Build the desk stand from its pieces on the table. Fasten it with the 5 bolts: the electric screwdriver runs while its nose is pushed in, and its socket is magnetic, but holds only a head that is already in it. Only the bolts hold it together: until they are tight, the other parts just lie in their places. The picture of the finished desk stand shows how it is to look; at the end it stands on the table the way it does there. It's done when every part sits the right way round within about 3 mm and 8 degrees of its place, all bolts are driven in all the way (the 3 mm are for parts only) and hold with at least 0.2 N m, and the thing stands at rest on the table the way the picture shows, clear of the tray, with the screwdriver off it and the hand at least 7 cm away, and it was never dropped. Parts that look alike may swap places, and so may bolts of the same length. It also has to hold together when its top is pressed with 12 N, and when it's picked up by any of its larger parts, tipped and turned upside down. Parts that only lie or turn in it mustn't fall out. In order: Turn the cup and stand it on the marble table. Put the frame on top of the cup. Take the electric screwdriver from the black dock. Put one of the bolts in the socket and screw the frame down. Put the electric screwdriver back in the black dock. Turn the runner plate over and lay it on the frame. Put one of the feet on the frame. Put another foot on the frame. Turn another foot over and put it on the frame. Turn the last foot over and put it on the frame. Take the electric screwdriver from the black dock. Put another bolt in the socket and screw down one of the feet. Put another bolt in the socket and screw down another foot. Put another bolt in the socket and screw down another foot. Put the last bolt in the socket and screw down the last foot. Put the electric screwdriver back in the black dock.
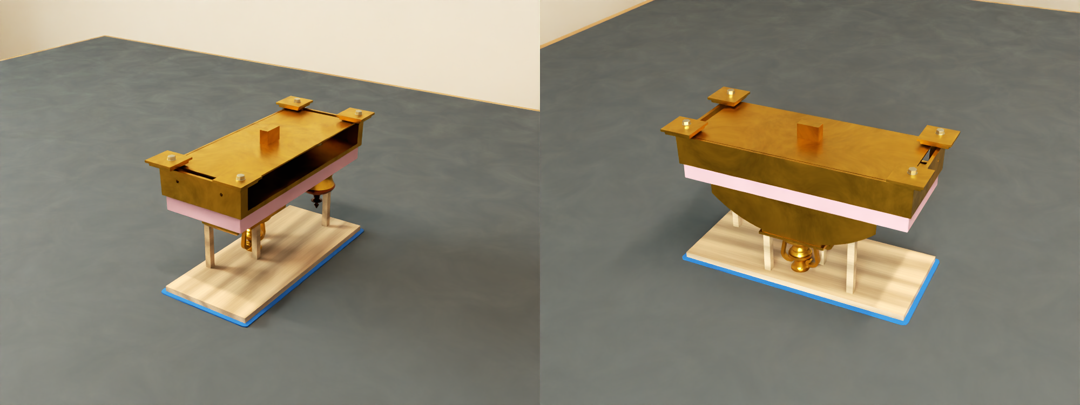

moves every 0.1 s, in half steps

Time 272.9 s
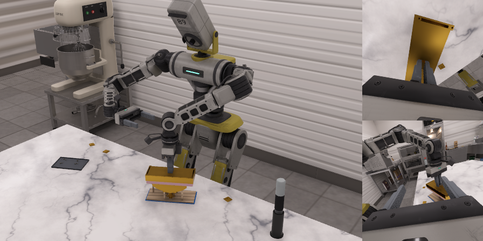C524 R458695678578500437437500422092e410693785 L485731634499600499515501599007e550644638

L501504502497500499500
R500500500 L499504503
L496504501
L498504501
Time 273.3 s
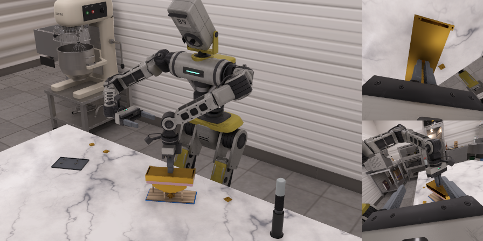C524 R459695678578500437437500422092e410693785 L484731634499600498515502599007e549644638

L501504502
L503504501e506510498
L504504500
Le507512495
